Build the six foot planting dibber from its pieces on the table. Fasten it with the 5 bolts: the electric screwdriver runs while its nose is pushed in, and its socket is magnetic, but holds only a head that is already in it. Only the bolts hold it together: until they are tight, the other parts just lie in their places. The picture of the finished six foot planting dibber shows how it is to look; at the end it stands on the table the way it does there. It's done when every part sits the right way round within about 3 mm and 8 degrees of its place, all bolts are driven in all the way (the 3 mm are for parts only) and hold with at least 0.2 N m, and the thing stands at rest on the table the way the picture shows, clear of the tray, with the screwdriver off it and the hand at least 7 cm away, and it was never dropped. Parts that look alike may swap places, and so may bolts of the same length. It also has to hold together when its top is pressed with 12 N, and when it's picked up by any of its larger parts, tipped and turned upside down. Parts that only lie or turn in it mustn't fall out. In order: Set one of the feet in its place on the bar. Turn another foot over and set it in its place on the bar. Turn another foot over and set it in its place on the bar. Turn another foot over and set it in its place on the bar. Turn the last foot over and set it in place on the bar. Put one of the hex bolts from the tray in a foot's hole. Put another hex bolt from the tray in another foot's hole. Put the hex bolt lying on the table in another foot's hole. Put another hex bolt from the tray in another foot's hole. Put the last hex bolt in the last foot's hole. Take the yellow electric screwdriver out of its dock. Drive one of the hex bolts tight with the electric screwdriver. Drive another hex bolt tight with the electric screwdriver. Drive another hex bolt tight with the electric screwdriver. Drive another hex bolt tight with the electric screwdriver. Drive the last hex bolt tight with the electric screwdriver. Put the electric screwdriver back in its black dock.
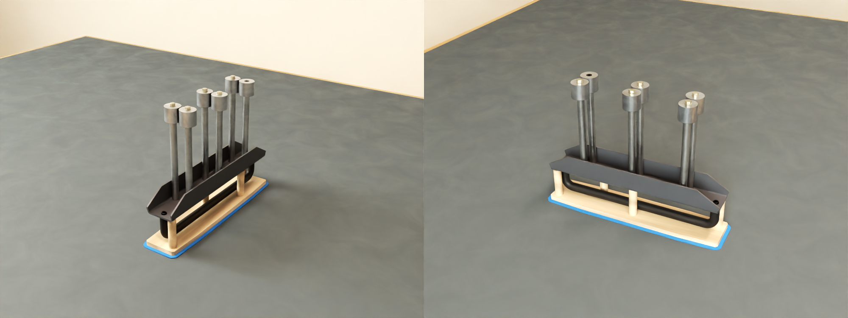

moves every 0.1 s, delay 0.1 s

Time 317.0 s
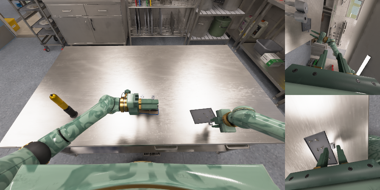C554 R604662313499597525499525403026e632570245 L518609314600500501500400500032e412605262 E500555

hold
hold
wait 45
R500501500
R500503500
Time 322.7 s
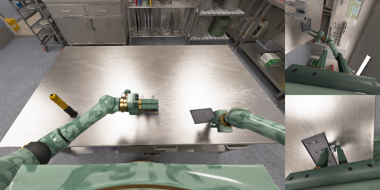C554 R605667314500597525499525403026e630573246 L518609314600500501500400500032e412605262 E500555

R499503501
R499502500
R500502500
R500502499
R500500500
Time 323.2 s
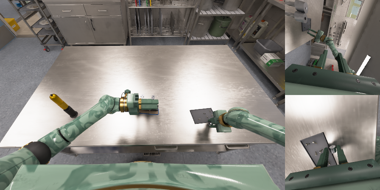C554 R605668315500597525499525403026e630574246 L518609314600500501500400500032e413605262 E500555

R500500499
hold
hold
hold
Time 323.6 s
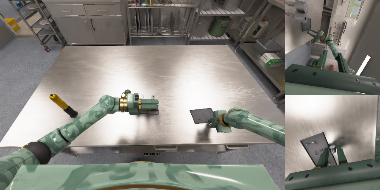C554 R604668314500597525499525403026e630574246 L518609314600500501500400500032e412605262 E500555

R500500500
R500501500500500500474
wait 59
R500499500 L499500500
R500496500 L496502502500500502500
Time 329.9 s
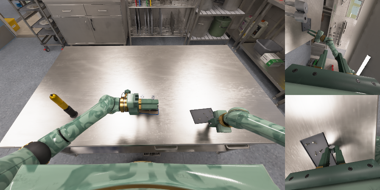C554 R604668314500597525499525403018e630574246 L517609314600500501500400500032e412605262 E500555

R499491501501499500500 L492504504500500505497
R495483502503496499500 L485507506500499509507
R490475502506494498500 L477509508499499512496
R484469503508491497500 L470512510499499515500
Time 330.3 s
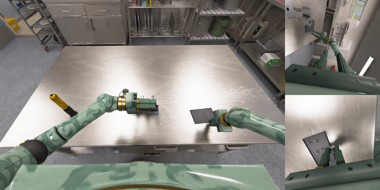C554 R603663315500596528502528404018e631571245 L513612316600509501509400500029e406601264 E500555

R479466505509488497500 L465514512499499517490
R472467506511487496500 L462517514499499518500
R466469507512487495500 L461518515499499519493
R462473507512486494500 L459518516499498519500
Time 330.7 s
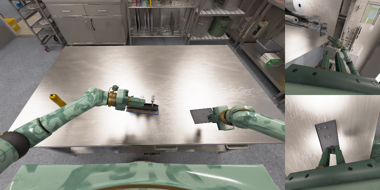C554 R593650317499591541520540411018e633567243 L499618321594533503533406502010e395591269 E500555

R462476508512486494500 L459518515499498519497
R462478509513487493500 L459518515499499519500
R461478510513487492500 L459517516499499519495
R459478509513487492500 L459516516499498519500
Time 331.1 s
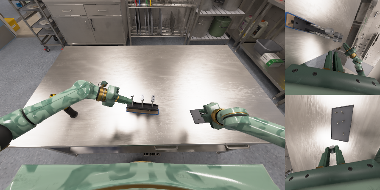C554 R575638321498581558543553427018e630574244 L480627328580560504560420505000e389582272 E500555

R457479508512488492500e482527510 L459516515499498519500
R456481508512489491500 L463515515499498518500
R456483508513489490500 L467514514499499518500
R456485509513489490500e471531513 L473511511500499516500
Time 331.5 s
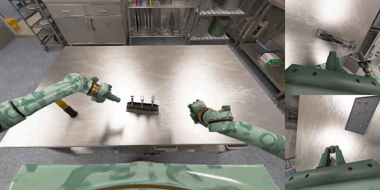C554 R560631324497572569559557443018e621586248 L466632334564576505576435508000e387576276 E500555

R456485510513490490500 L480507507500499513500
R456485511513490489500 L487505503500499509500
R456486510513491489500e466523517 L492503501500499506500
R458487509513491488500
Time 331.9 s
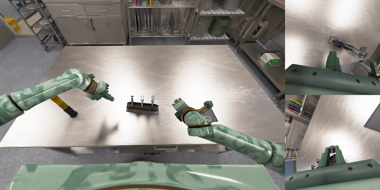C554 R541625328496558581575555464018e607598255 L459636336551586506585449509000e387574277 E500555

R460487508513492488500
R460488507512492488500e467513517
R458489508512493488500
R456491508513493487500e464509519
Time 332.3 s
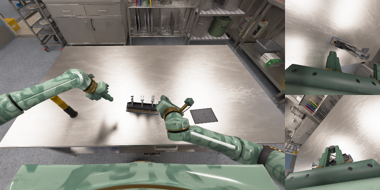C554 R522619332496542591588544484018e593604262 L458636336550587506586450509000e387574277 E500555

R455493507513494487500
R454495507513495487500e461504519 L500499500
R455497506513495487500
R458501506513495486500
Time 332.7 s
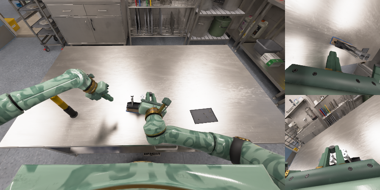C554 R505617335495526596595530496018e577606269 L458636336550587506586450509000e387574278 E500555

R461506505512496486500e464499513
R466511505512497487500
R472515505510498488500
R481517504508498490500
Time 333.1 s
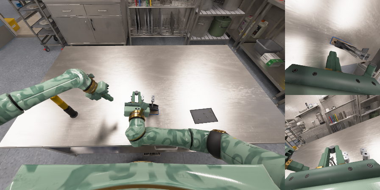C554 R489620337494509599599511505018e562606273 L458636336550587506586450509000e387574277 E500555

R489516502506499493500
R496513501504499496500
R499509501501500498500
R500505500500500499500
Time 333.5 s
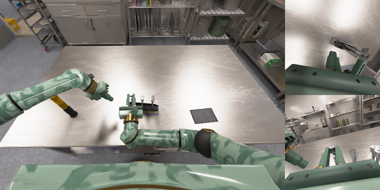C554 R485626339493502600600501507018e557606273 L458636336550587506586450509000e387574277 E500555

hold
hold
hold
hold
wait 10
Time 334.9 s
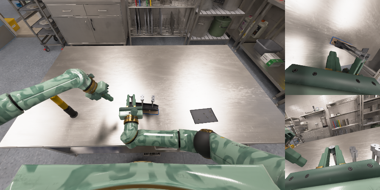C554 R485627338494502600600500506018e557606273 L458636336550587506586450509000e387574277 E500555

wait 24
R500501499
R500504499
R500506498
R500507499501500500500
R500508499
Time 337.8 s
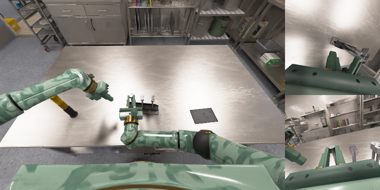C554 R485629338494501600600500506018e556606272 L458636337550587506586450509000e387574278 E500555

R500509501
R501510502
R501511502e499498503
R501510503
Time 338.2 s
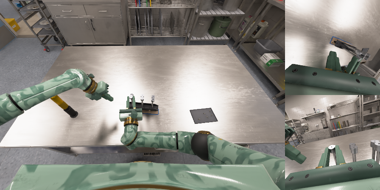C554 R485631338494499600600500506019e555606272 L458636337550587506586450509000e387574278 E500555

hold
hold
hold
hold
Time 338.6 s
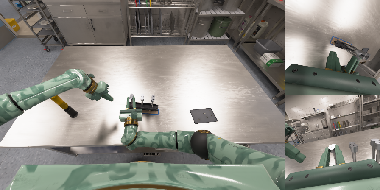C554 R484631338494499600600500506018e555606273 L458636337550587506586450509000e387574278 E500555

hold
hold
hold
hold
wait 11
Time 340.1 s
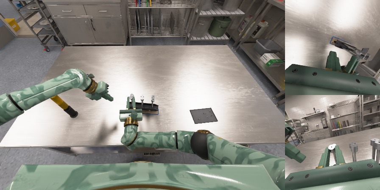C554 R484631338494499600600500506018e555606273 L458636337550587506586450509000e387574278 E500555

hold
hold
hold
hold
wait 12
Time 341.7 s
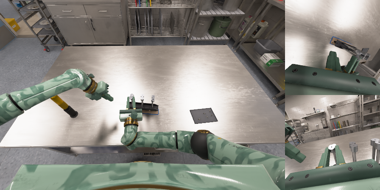C554 R484631338494499600600500506018e555606273 L458636337550587506586450509000e387574278 E500555

hold
hold
hold
hold
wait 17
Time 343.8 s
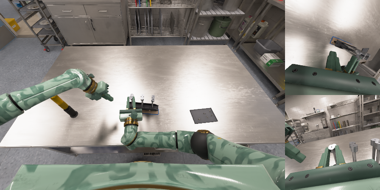C554 R484631338494499600600500506018e555606273 L458636337550587506586450509000e387574278 E500555

hold
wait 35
R502506503497500500500
R501505503496500500500
R501504503494500500500
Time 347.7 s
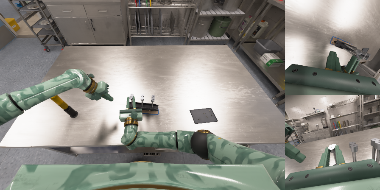C554 R484631338493500600600500507018e555606273 L458636337550587506586450509000e387574278 E500555

R501503503491500500500
R501502503489500499500
R501501503488500499500
R501500503488500500500
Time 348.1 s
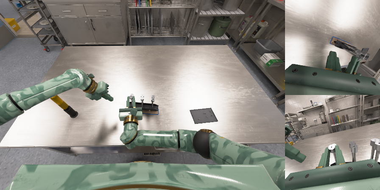C554 R484631338494513599600500506018e557606273 L458636337550587506586450509000e387574278 E500555

R501498502488500500500
R502497502488500499500
R502497501488500499500
R501497499489500499500
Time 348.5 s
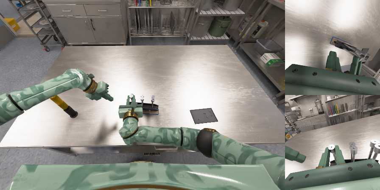C554 R485630338494530595600501506018e560605273 L458636336550587506586450509000e387574277 E500555

R500499498492500500500
R500502499494500500500
R500506500e499498503
R500507500
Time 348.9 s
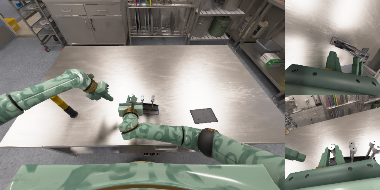C554 R485630338494538592600501506018e560605274 L458636337550587506586450509000e387574278 E500555

R500509500499500500500
R500511501
R501512502
hold
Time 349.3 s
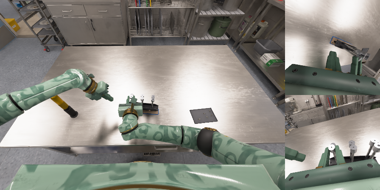C554 R485632338494537593600501506018e559605274 L458636337550587506586450509000e387574278 E500555

hold
R501508503
hold
hold
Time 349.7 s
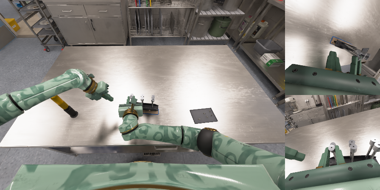C554 R485632338494537593600501506018e559605274 L458636337550587506586450509000e387574278 E500555

hold
hold
hold
hold
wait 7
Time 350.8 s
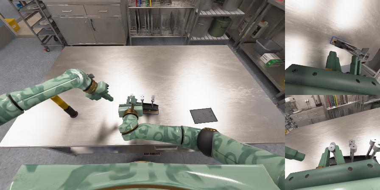C554 R485632338494537593600501506018e559605274 L458636337550587506586450509000e387574278 E500555

hold
hold
hold
hold
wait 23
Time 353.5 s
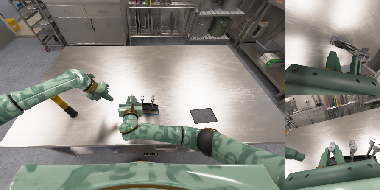C554 R485632338494537593600501506018e559605274 L458636337550587506586450509000e387574278 E500555

hold
hold
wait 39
R501507502497500500500
R501507502495500500500
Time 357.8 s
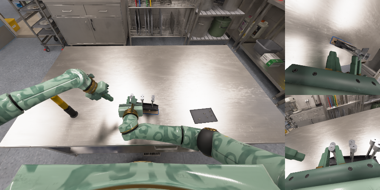C554 R485632338494537593600501506018e559605274 L458636337550587506586450509000e387574278 E500555

R502505502493500499500
R502504502491500499500
R501502503491500499500
R501500503490500500500
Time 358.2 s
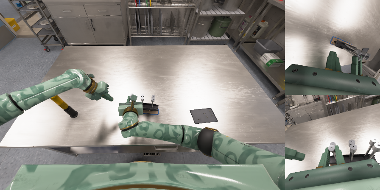C554 R485632338494546589600501506018e559605274 L458636337550587506586450509000e387574278 E500555

R501499503490500500500
R501497502491500499500
R500497500491501499500
R500496500491501500500e495498503
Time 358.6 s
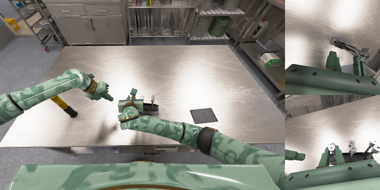C554 R485631338495558582600501506018e558605274 L458636336550587506586450509000e387574277 E500555

R500498499492500500500
R500501499494500500500
R500504498496500500500
R500507498
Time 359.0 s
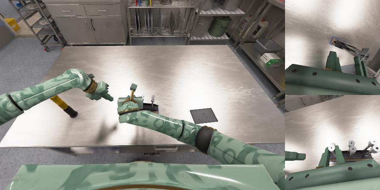C554 R485631338495565576600502506018e557604275 L458636336550587506586450509000e387574277 E500555

R501507499499500500500
R501510500
R501511502
R501512503
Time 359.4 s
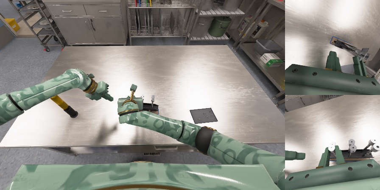C554 R485632338494564577600502506018e557605275 L458636337550587506586450509000e387574278 E500555

hold
hold
hold
hold
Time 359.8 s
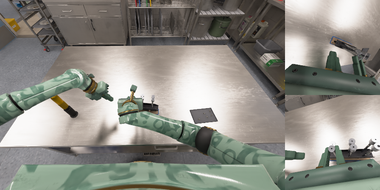C554 R485632338494564576600502506018e557605275 L458636337550587506586450509000e387574278 E500555

hold
hold
hold
hold
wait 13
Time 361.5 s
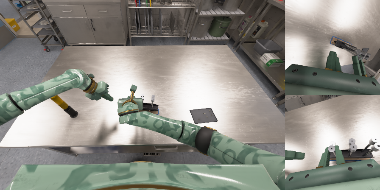C554 R485632338494564576600502506018e557605275 L458636337550587506586450509000e387574278 E500555

hold
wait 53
R501508502497500499500
R501507502496500499500
R501506502495500499500
